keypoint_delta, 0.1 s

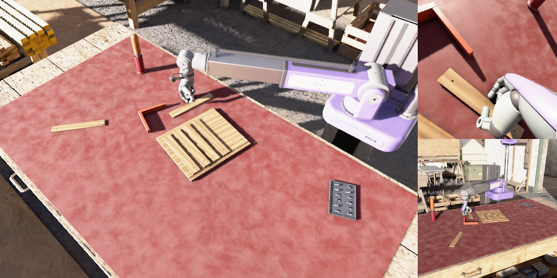R -92 1083 1103, 38 78 -50, -47 63 62, 5, tips 18 31 105, 18 66 104, 7 34 81, -9 30 72, -18 31 64. Base. Camera 1092, 0 77 63, 100 0 0

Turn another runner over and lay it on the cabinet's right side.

R498498502501501501496506507t500498499i499505501m500501502r500501502l500501505 B500500500
